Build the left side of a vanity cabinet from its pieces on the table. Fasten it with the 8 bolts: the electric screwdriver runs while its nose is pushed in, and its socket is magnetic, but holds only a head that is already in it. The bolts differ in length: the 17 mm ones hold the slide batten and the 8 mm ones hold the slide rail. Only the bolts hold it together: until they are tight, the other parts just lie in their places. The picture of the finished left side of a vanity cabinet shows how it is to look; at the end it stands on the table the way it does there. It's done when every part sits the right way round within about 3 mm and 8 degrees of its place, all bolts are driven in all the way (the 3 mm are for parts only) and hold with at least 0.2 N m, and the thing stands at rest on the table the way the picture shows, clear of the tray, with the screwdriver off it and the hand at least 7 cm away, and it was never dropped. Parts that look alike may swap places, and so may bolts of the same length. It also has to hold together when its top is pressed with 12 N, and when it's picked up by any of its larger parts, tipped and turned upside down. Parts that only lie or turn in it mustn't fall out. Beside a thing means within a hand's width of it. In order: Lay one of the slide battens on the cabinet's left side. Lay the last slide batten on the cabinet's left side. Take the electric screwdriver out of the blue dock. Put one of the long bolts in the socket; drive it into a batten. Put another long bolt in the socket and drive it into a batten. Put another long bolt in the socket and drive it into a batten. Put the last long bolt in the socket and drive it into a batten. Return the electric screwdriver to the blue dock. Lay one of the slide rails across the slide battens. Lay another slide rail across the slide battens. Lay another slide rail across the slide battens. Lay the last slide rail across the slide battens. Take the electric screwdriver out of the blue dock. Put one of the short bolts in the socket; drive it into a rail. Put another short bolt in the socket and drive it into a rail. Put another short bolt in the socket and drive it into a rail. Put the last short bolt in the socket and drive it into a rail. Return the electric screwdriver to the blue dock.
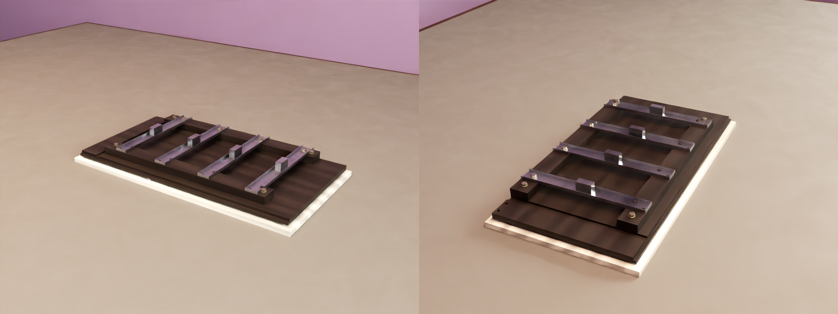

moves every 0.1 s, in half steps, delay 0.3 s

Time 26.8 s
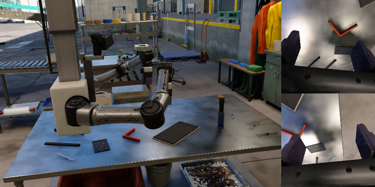C518 R524625589500600500513500401094e504614519 L503622681500600499514499401094e452612735

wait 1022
R500494500 L500494500
R500484500 L500484500e500484500
R500472500e500470500 L500472500e500470500
R500460500e500458500 L500460500e499458502
R500454500e500452500 L500452500e500452500
R500444500e500444500 L500444500e500444500
R500438500e500436500 L500438500e500436500
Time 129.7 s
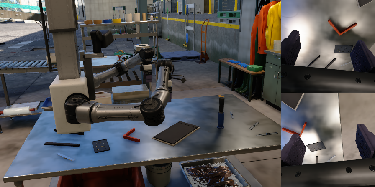C518 R524621589500600500513500401094e504611519 L503617681500600499514499401094e452608735

R500432500e500432500 L502434501e500432500
R500430500e500430500 L502430501e502430501
R500432500e502432501 L500432500e501432503
R500434500e503434499 L498434499e501432503
R500438500e504438499 L500440500e502438505
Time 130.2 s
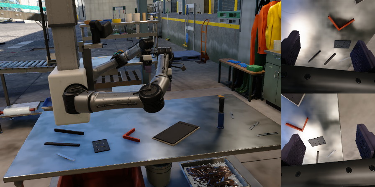C518 R524604589500600500513500401094e504595519 L503601681500600499514499401094e452592735

R500446500e505444498 L500446500e504444506
R500456500e505454498 L500454500e504452506
R500464500e505464498 L500464500e504462506
R500476500 L500478500e504476506
R500490500 L500488500
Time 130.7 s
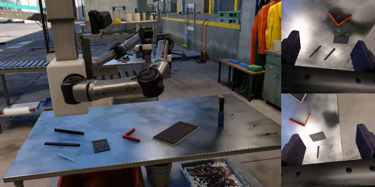C518 R524587589500600500513500401094e503577519 L503584681500600499514499401094e452575734

hold
hold
R500496500 L500498500
hold
hold
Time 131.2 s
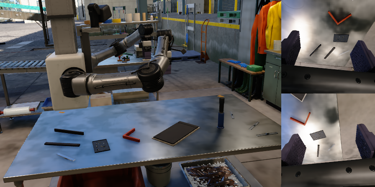C518 R524583589500600500513500401094e503572519 L503580681500600499514499401094e452570735

hold
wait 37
L498504499500498500462
L492514497500494500500e489498507
L484530497500490500500
L472554495500482500500
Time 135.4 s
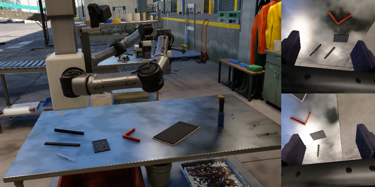C518 R524583589500600500513500401094e503571519 L503580681500600499514499401094e452570735

L465574492500474500500
L459584490500470500500
L457586489500470500500
L456588491500470500500
L456588491497468501500e468528518
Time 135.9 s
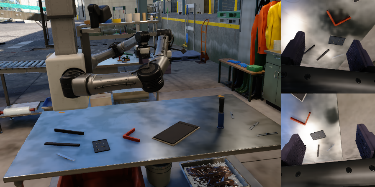C518 R524583589500600500513500401094e503572519 L496593680501600500531500405073e447574738

L456588491497468501500
L458586492500470500500
L458588492500470500500
L459588490500468500500
L459588490500468500500
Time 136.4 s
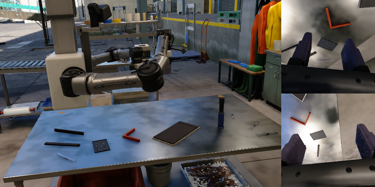C518 R524583589500600500513500401094e503571519 L484618677500600500557500418056e439583743

L459588490500470500500
L457588489500470500500
L457588489500468500500
L459588490498468499500e485534501
L459588490498470499500
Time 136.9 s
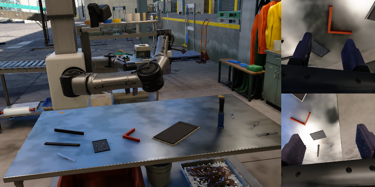C518 R524583589500600500513500401094e503571519 L473642675500600500579500439056e433593745

L457586489500470500500
L457584489500470500500
L459584490500470500500
L463576491500472500500
L472556495500480500500
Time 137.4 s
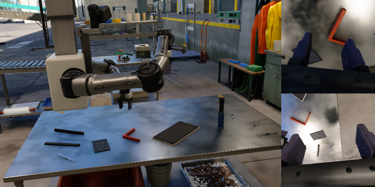C518 R524583589500600500513500401094e503572519 L461667672500600500594500465056e428604745

L484534497500488500500
L494516498500494500500
L498504499
hold
hold
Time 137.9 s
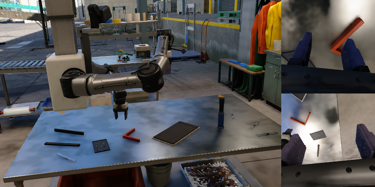C518 R524583589500600500513500401094e503572519 L454682670500600501599500484056e425614743

hold
L500500500
hold
B500500502
B501500507
B502500514
B502500521
B503500529
B504500536
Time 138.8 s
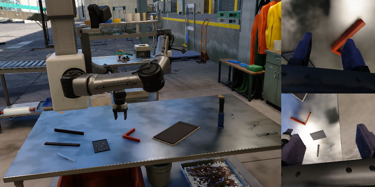C518 R525583591500600500515500401094e504572520 L453682671500600500599500485056e424614744

B505499542
B506499548
B507500554
B507499560
B508498565
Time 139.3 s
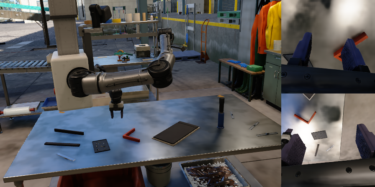C518 R527583608500600500527500404094e515572533 L445682678500600500600500498056e408614746

B509498569
B509497573
B509496576
B510496579
B510495581
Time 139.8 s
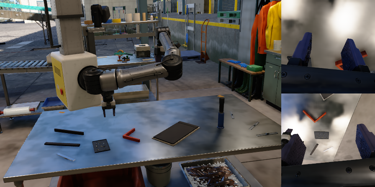C518 R526583640500600500550500413094e531572563 L429682688500600500597500522056e378614745

B510494583
B510493583
B509492583
B509492582
B508492581
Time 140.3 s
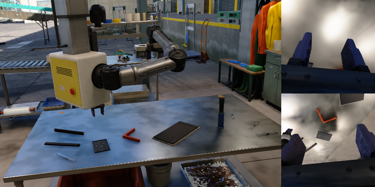C518 R514583676500600500574500433094e542572605 L407682693500600500586500551056e342614732

B507492579
B506492576
B505492573
B505493570
B504493565
